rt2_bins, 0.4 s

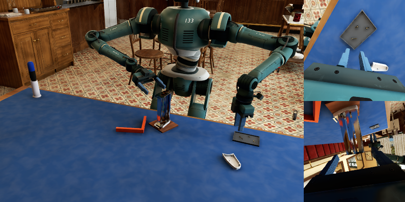R 378 -8 171, 40 85 -34, -90 43 -1, 100. L 386 405 76, -1 -1 -100, 83 55 -1, 30. Base. Camera 1423 457 670, -81 -37 -44, -42 91 1

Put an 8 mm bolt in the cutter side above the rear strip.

0 128 128 128 128 128 128 24 128 128 115 129 127 132 186 128 128 128
